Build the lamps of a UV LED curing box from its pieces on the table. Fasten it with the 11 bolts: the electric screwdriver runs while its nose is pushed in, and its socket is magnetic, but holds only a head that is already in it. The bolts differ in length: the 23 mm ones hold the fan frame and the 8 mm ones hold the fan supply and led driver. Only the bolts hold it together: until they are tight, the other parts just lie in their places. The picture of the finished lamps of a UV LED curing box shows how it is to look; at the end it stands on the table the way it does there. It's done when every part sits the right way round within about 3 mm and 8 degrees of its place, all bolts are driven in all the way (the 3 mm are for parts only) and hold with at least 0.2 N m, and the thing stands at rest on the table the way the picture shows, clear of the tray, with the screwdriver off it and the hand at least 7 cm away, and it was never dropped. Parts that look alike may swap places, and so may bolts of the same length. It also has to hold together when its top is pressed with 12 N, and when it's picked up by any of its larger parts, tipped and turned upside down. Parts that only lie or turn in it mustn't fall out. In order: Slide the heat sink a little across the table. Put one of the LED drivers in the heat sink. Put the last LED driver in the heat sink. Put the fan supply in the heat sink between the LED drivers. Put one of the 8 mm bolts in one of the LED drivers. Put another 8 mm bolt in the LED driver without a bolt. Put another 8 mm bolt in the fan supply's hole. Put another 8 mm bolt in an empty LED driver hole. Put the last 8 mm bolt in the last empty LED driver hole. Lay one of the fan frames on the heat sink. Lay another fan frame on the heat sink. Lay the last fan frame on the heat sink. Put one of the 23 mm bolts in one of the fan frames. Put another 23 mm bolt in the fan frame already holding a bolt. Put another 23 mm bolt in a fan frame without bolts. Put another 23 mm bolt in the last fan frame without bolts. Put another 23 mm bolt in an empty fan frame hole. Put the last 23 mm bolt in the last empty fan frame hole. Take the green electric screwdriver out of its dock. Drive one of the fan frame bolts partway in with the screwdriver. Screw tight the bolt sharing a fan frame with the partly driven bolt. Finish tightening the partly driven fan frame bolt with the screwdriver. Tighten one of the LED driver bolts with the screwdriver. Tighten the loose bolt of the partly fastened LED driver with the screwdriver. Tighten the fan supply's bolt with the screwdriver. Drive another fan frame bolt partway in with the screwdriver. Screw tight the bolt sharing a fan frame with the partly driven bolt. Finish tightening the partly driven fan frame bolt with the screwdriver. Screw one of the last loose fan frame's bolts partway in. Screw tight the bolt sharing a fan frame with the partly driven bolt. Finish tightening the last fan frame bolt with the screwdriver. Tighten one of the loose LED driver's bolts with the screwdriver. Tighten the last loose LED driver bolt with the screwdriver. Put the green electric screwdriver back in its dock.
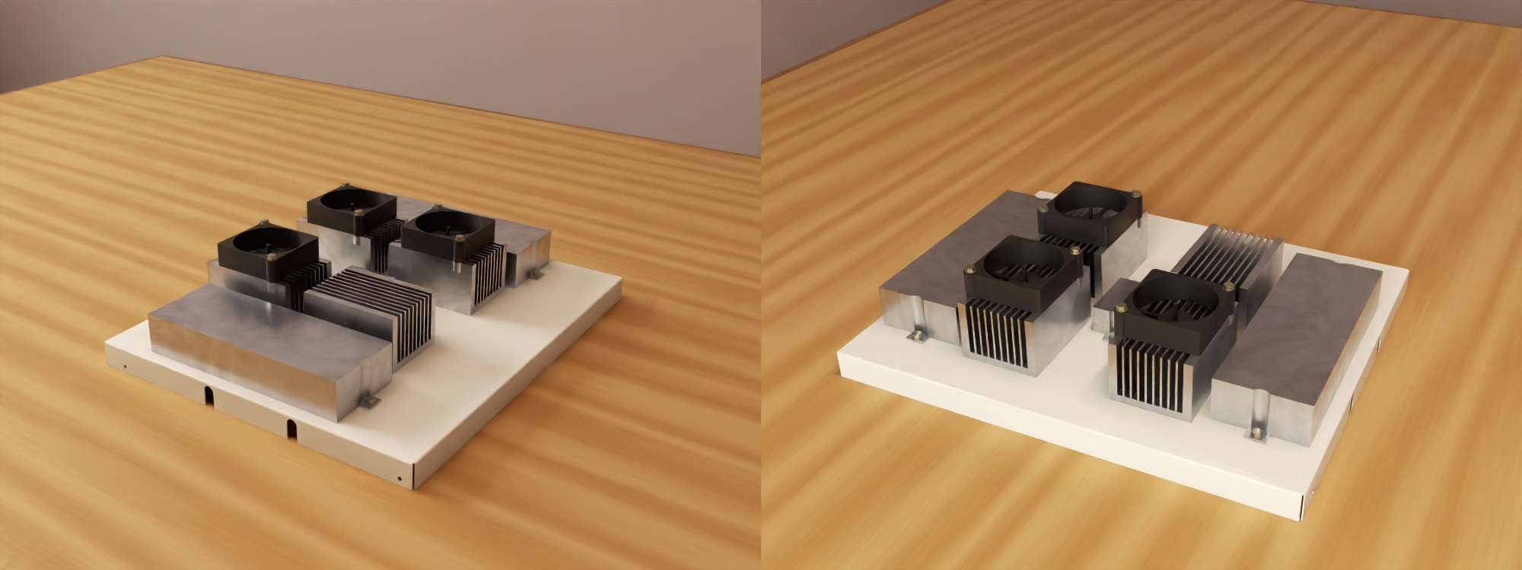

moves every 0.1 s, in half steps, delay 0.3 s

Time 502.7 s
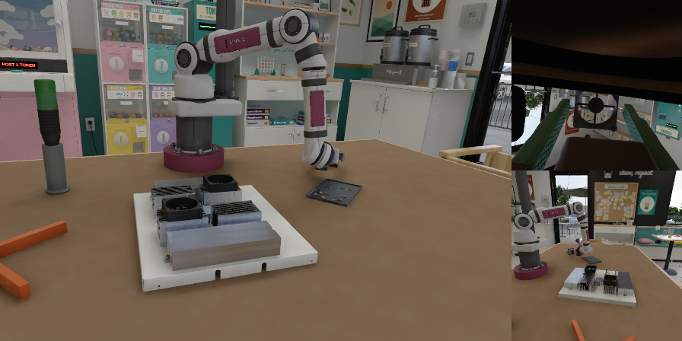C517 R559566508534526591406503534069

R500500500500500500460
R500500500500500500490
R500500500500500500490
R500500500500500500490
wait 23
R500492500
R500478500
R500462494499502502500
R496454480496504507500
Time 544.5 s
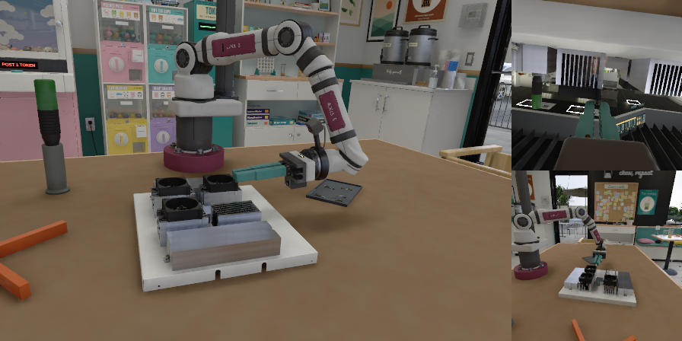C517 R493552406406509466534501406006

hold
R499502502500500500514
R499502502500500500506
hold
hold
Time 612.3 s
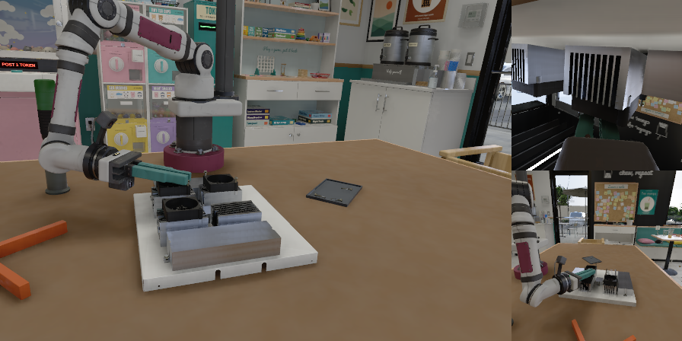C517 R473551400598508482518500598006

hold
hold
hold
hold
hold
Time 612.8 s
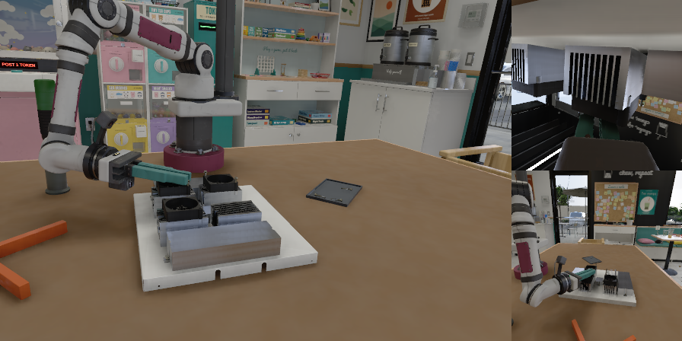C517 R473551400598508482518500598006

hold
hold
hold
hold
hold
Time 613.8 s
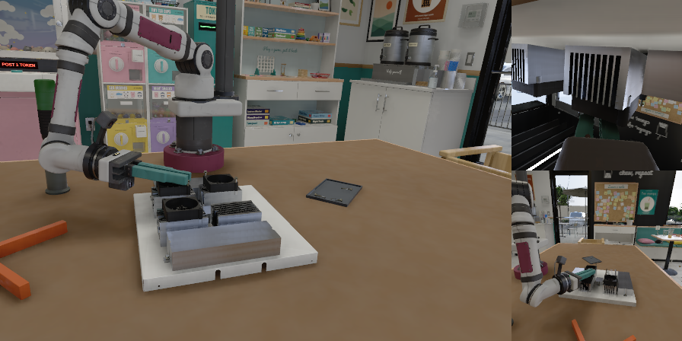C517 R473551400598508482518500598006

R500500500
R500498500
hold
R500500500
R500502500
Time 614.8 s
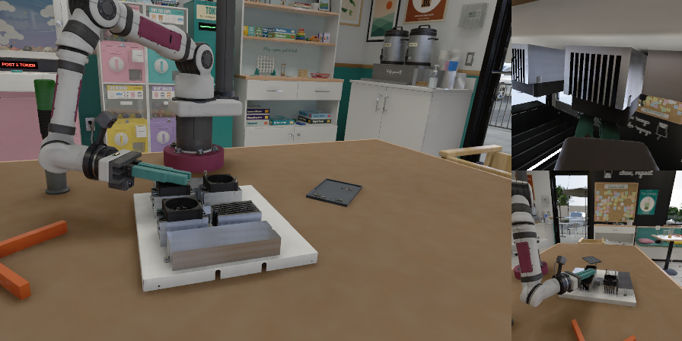C517 R473551400598508482518500598006

hold
hold
hold
hold
hold
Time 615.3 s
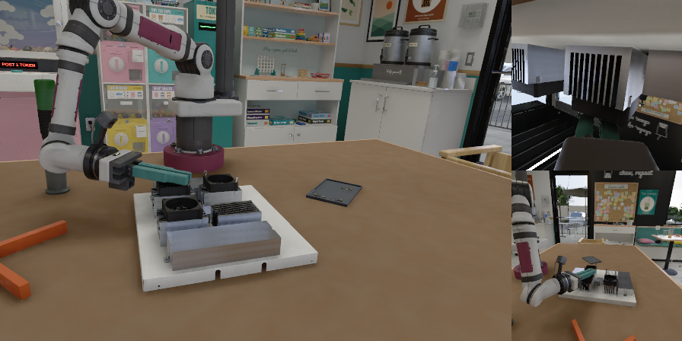C517 R473551400598508482518500598006

hold
hold
hold
hold
hold
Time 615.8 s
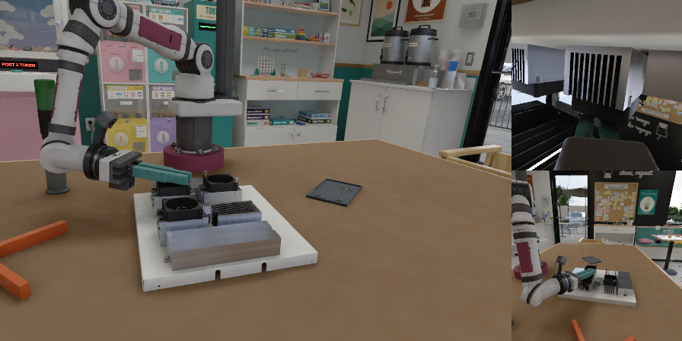C517 R473551400598508482518500598006

hold
hold
hold
hold
hold
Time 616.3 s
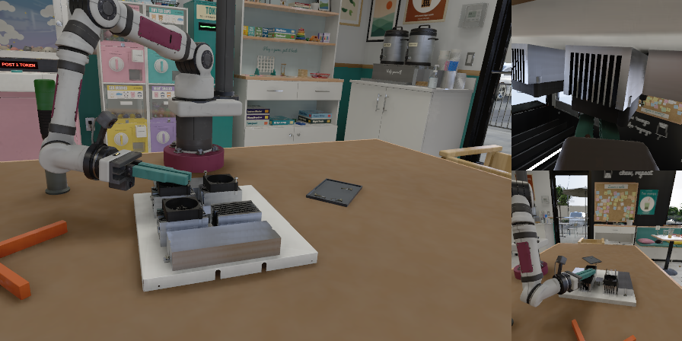C517 R473551400598508482518500598006

hold
hold
hold
hold
hold
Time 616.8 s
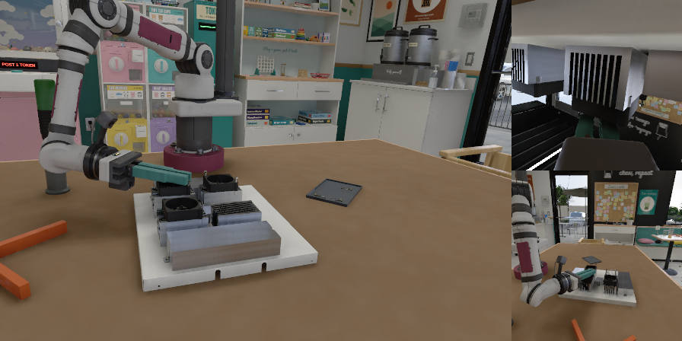C517 R473551400598508482518500598006

hold
hold
hold
hold
hold
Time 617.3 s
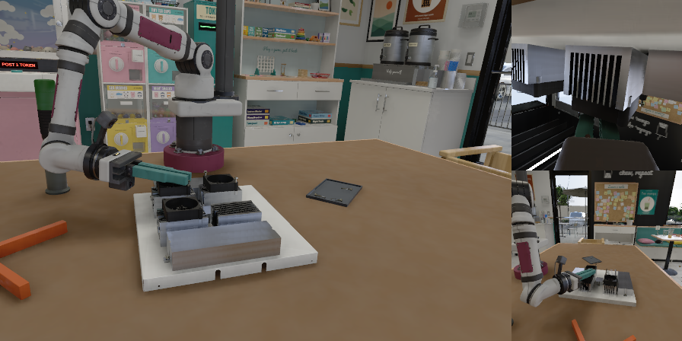C517 R473551400598508482518500598006

hold
hold
hold
hold
R498498501
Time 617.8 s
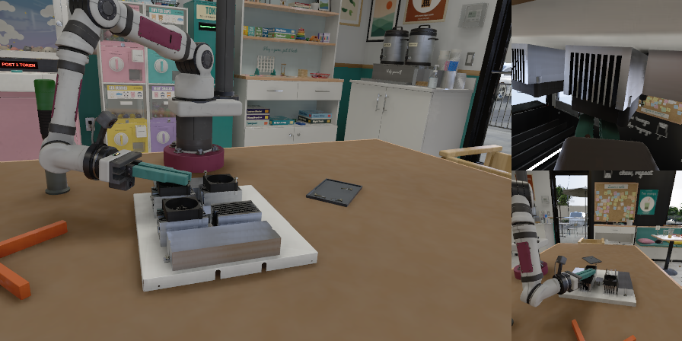C517 R473551400598508482518500598006

R498496501
R498498501
R501502502
R501504502
R502504499
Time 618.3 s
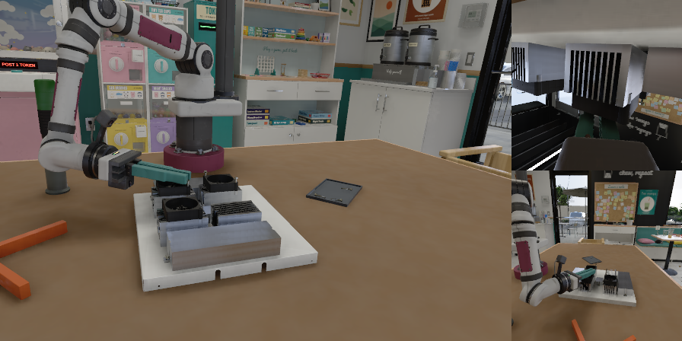C517 R473551400598508482518500598006

hold
hold
hold
hold
hold
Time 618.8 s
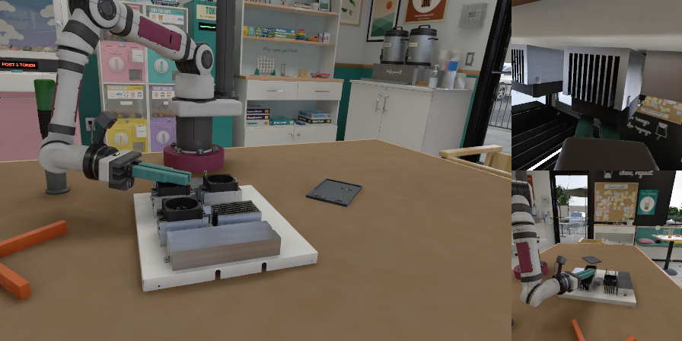C517 R473552400598508483517500598006

hold
hold
hold
hold
hold
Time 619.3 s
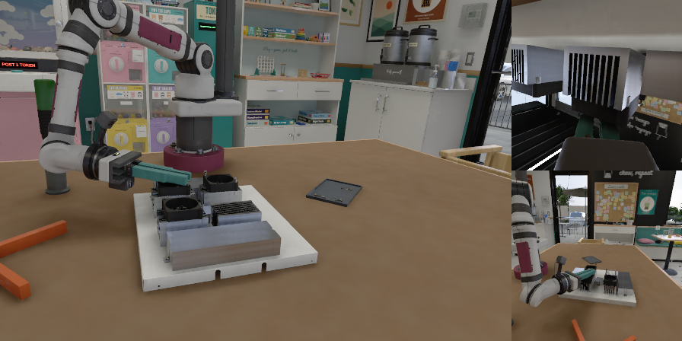C517 R473552400598508483518500598006

hold
hold
hold
hold
hold
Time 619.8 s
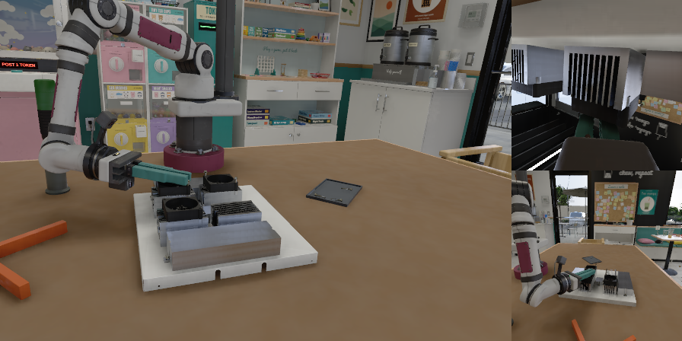C517 R473552400598508483518500598006

hold
hold
hold
hold
hold
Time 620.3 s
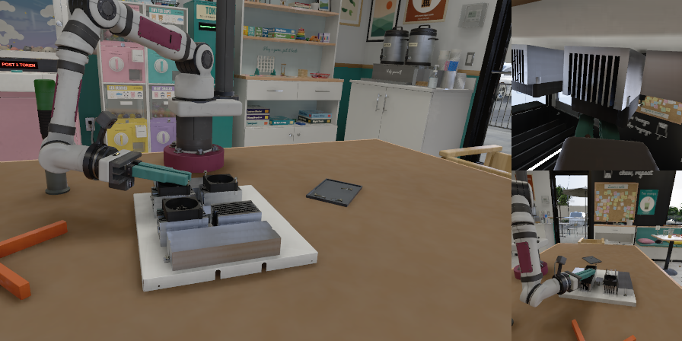C517 R473552400598508483518500598006

hold
hold
hold
hold
hold
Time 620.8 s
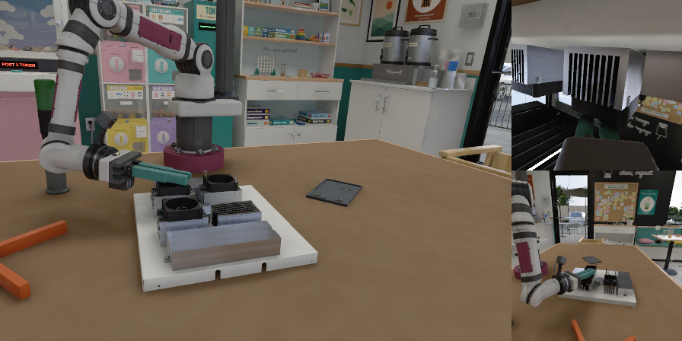C517 R473552400598508483518500598006

hold
hold
hold
R502498501
R502496501
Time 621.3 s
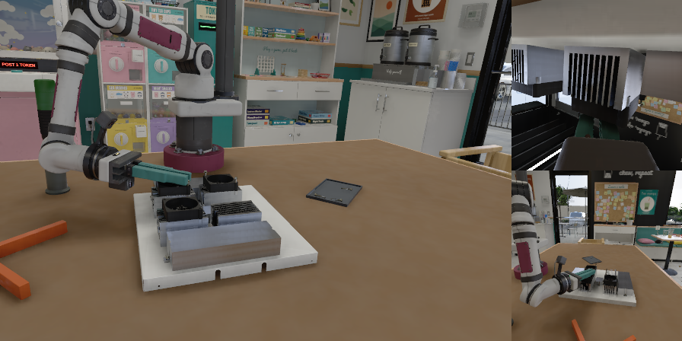C517 R473552400598508483518500598006

R501496502
hold
R498502501
R500504500
R500504500
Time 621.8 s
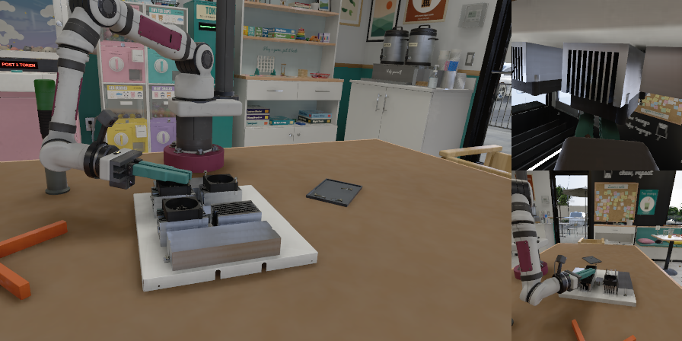C517 R473551400598508482518500598006

hold
R499502498
hold
hold
hold
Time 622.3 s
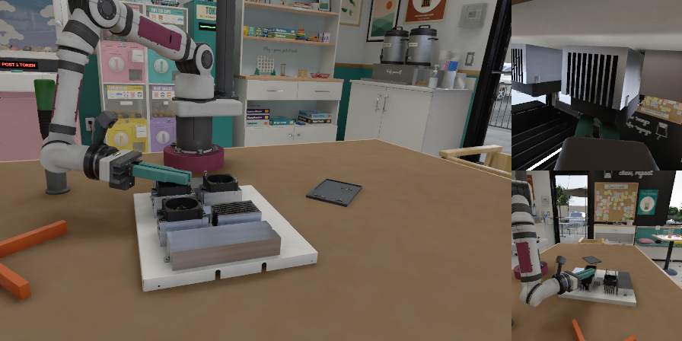C517 R473551400598508482518500598006

hold
hold
hold
hold
hold
hold
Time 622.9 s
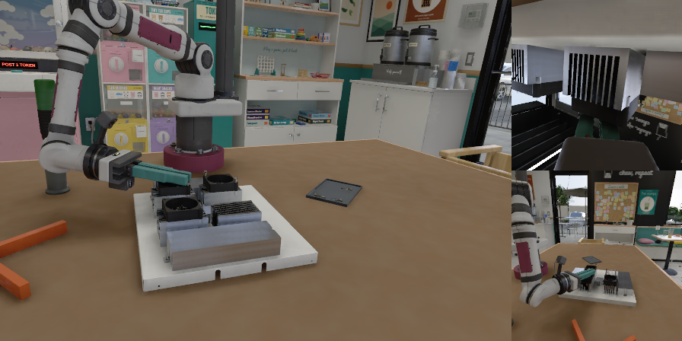C517 R473552400598508482518500598006

hold
hold
hold
hold
hold
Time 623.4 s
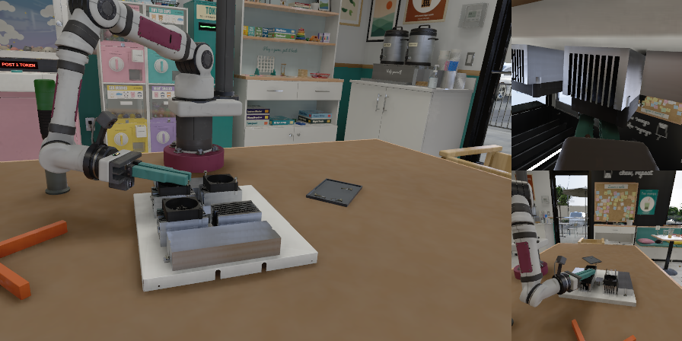C517 R473552400598508482518500598006

hold
hold
hold
hold
hold
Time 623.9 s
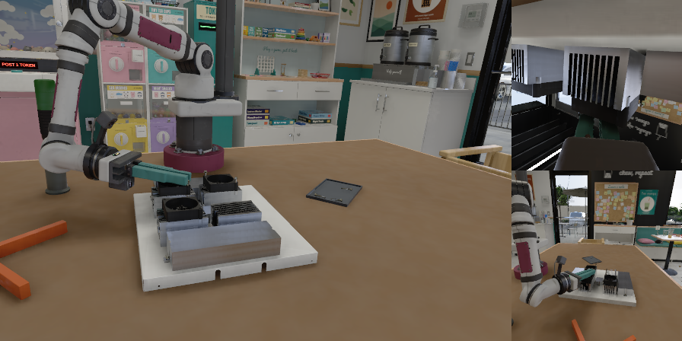C517 R473552400598508482518500598006

hold
hold
hold
hold
hold
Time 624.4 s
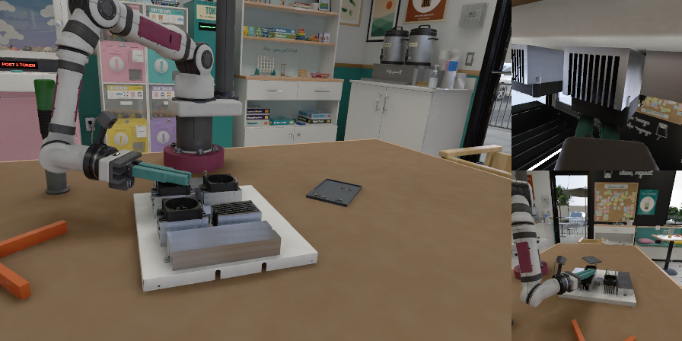C517 R473552400598508482518500598006

hold
hold
hold
hold
hold
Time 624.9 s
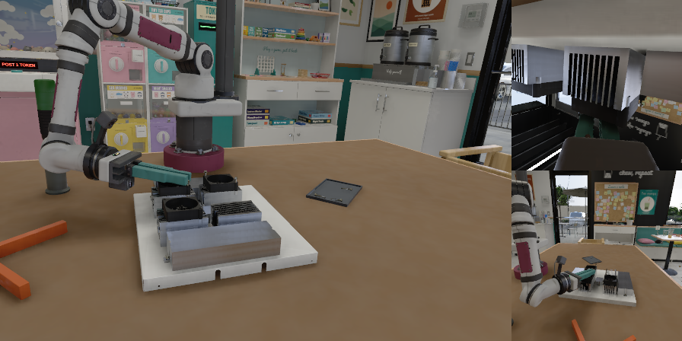C517 R473552400598508482518500598006

hold
hold
hold
hold
hold
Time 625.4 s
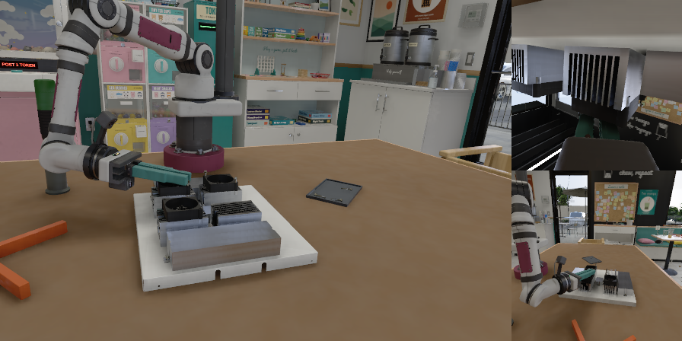C517 R473552400598508482518500598006

R500496500
hold
R502496499
hold
R502500499
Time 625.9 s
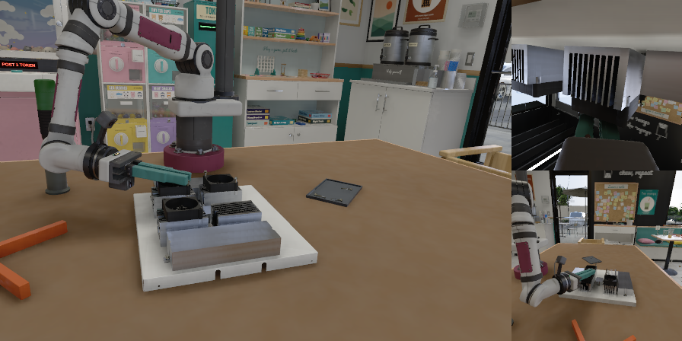C517 R473551400598508482518500598006

R500504500
hold
R500502500
R500502500
hold
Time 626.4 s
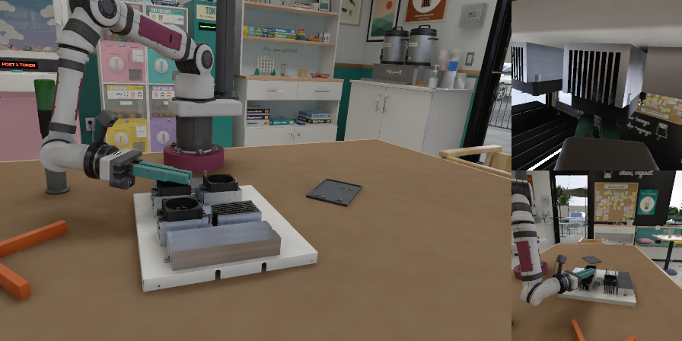C517 R474551400598508482518500598006

hold
hold
hold
hold
hold
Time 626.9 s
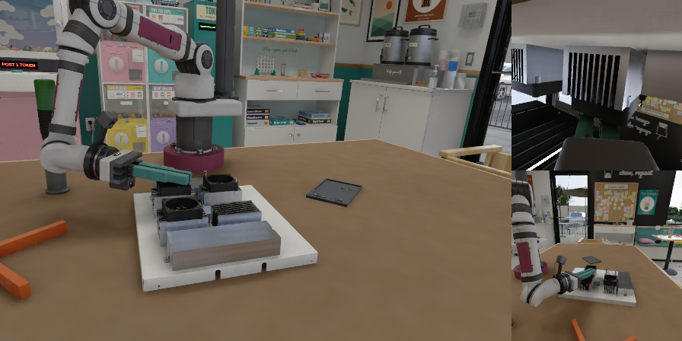C517 R474551400598508482518500598006

hold
hold
hold
hold
hold
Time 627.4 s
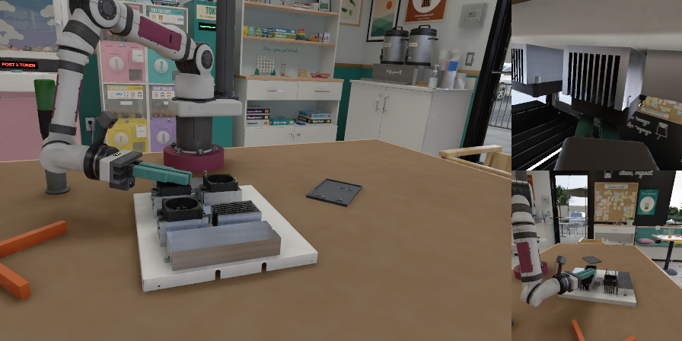C517 R474551400598508482518500598006

hold
hold
hold
hold
hold
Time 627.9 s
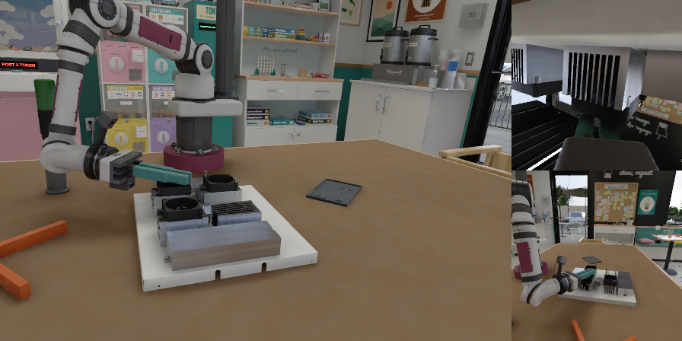C517 R474551400598508482518500598006

hold
hold
hold
hold
hold
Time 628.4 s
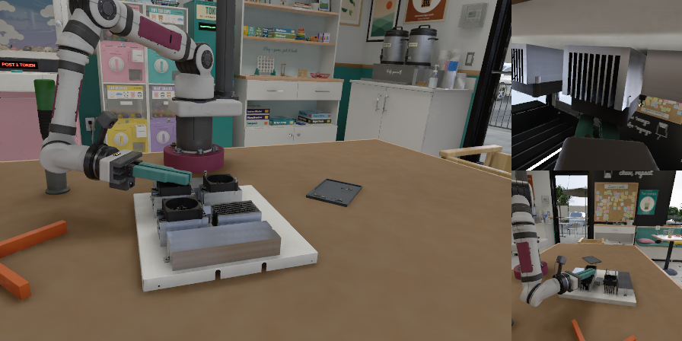C517 R474551400598508482518500598006

hold
hold
hold
hold
hold
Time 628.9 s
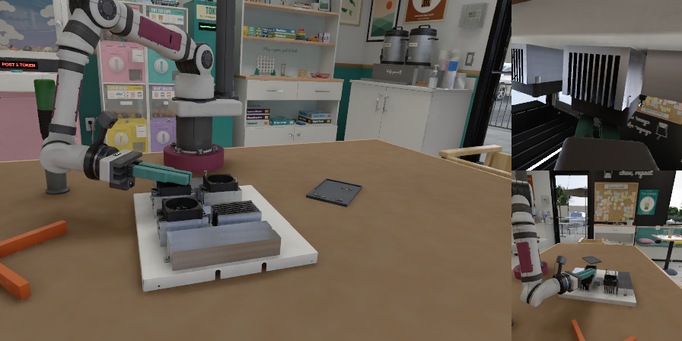C517 R474551400598508482518500598006

hold
hold
hold
hold
hold
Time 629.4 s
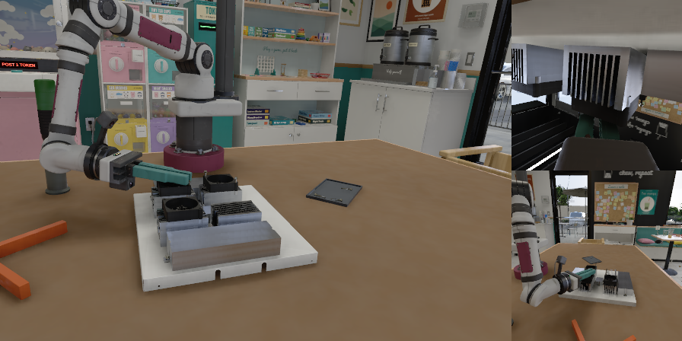C517 R474551400598508482518500598006

hold
hold
R500498500
R502496499
R500496500
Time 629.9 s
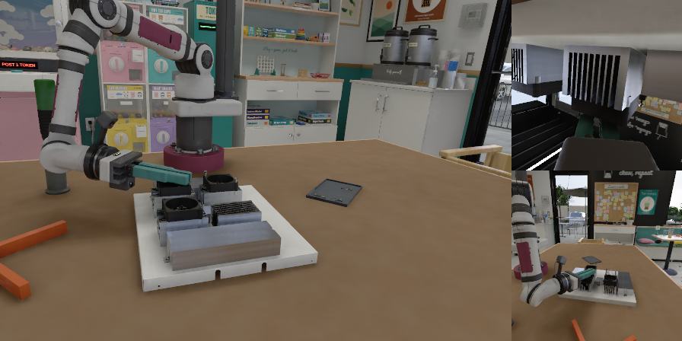C517 R474551400598508482518500598006

hold
R498502499
hold
R500504500
R500504500
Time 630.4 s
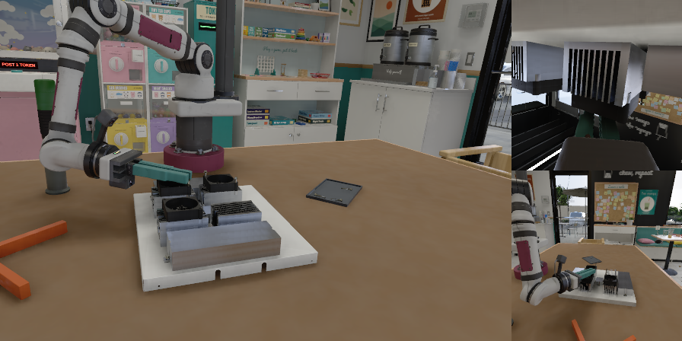C517 R474551400598508482518500598006

hold
hold
hold
hold
hold
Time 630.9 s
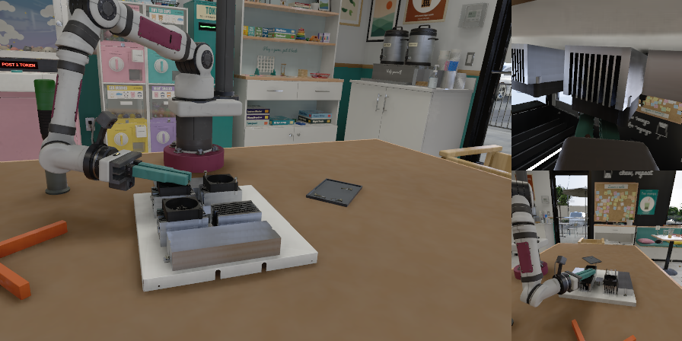C517 R473551400598508482518500598006

hold
hold
hold
hold
hold
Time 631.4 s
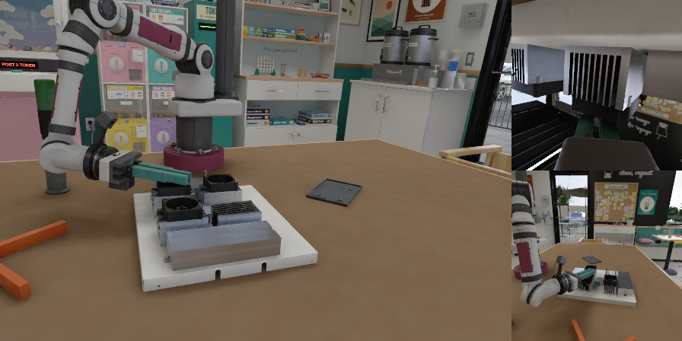C517 R473551400598508482518500598006

hold
hold
hold
hold
hold
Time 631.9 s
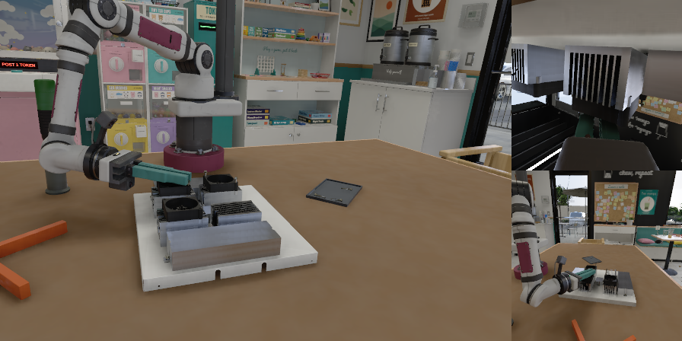C517 R473551400598508482518500598006

hold
hold
hold
hold
hold
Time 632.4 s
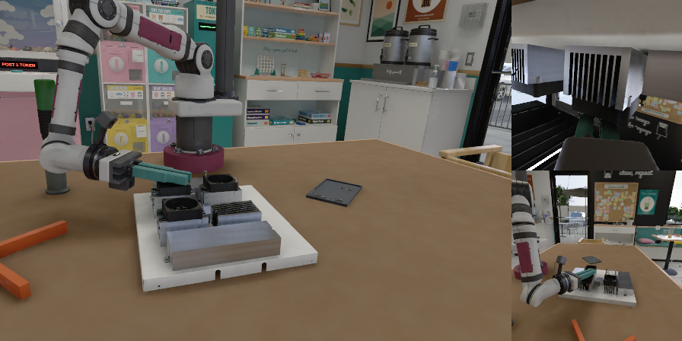C517 R473551400598508482518500598006

hold
hold
hold
hold
hold
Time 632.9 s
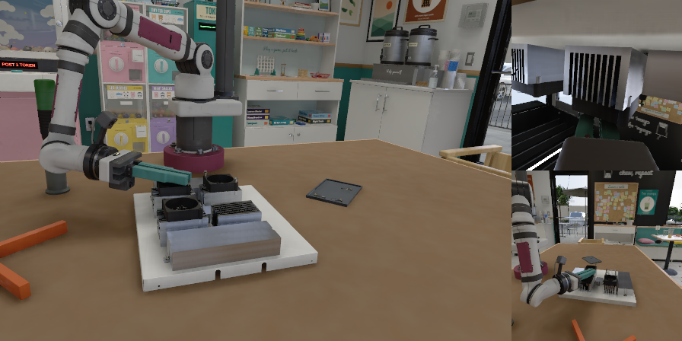C517 R473551400598508482518500598006

hold
hold
hold
hold
hold
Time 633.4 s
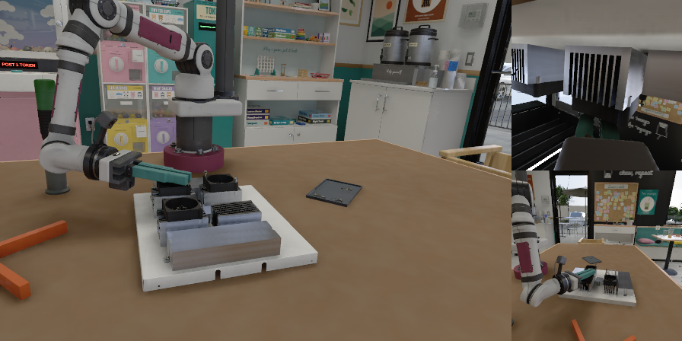C517 R473551400598508482518500598006

hold
hold
hold
hold
hold
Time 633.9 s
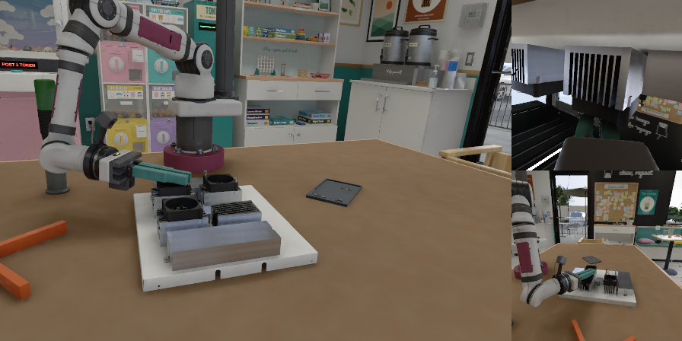C517 R473551400598508482518500598006

R500500500
R500498500
hold
R499498502
R501500502
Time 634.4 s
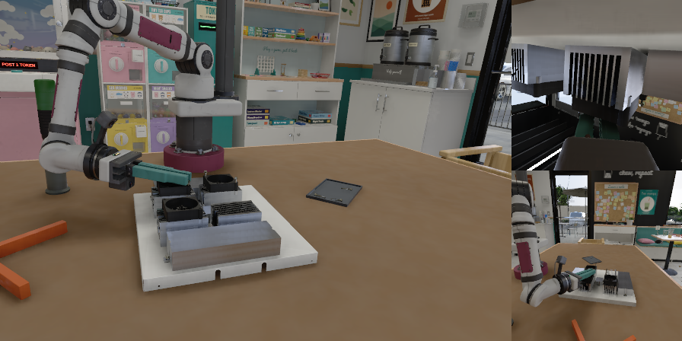C517 R473551400598508482518500598006

R500502500
R500504500
hold
R500502500
R500502500
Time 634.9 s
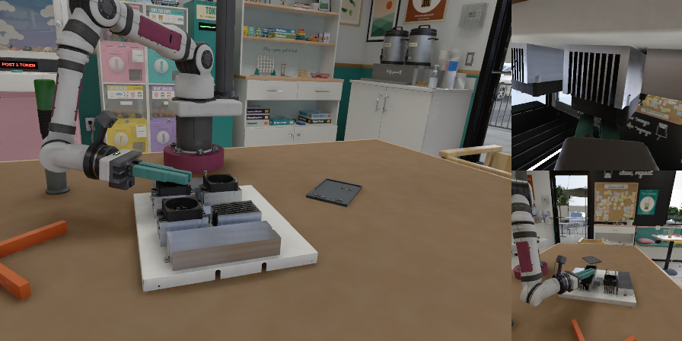C517 R473552400598508482518500598006

hold
hold
hold
hold
hold
hold
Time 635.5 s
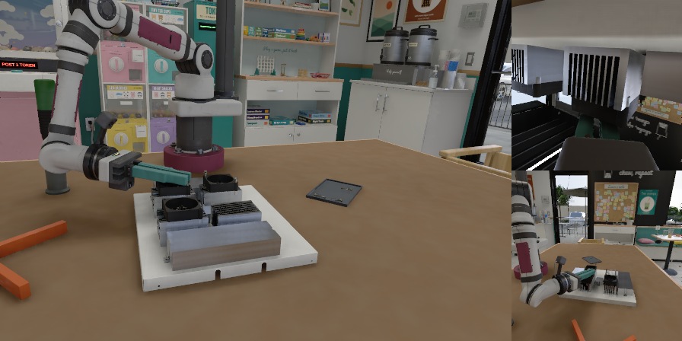C517 R473552400598508482518500598006

hold
hold
hold
hold
hold
